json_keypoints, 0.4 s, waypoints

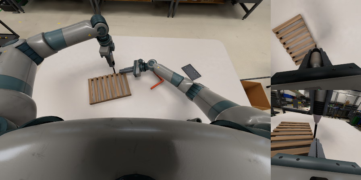R 585 129 46, 3 93 -35, 100 -3 0, 2. L 576 180 159, 1 0 -100, 100 -4 1, 36. Base. Camera 115 1 710, 42 1 -91, 2 -100 0
{"right": {"points": [580.8, 17.1, 88.2, 573.4, 129.7, 45.7, 595.6, 128.9, 45.7]}, "left": {"points": [575.7, 179.2, 279.2, 604.3, 178.8, 159.4, 548.5, 180.8, 159.1]}, "base": [0.0, 0.0, 0.000]}

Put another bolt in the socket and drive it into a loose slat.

{"right": {"points": [580.7, 18.7, 87.3, 572.1, 131.1, 44.4, 596.5, 130.3, 44.4]}, "left": {"points": [575.9, 179.3, 275.6, 585.9, 179.8, 155.6, 565.6, 180.5, 155.7]}}
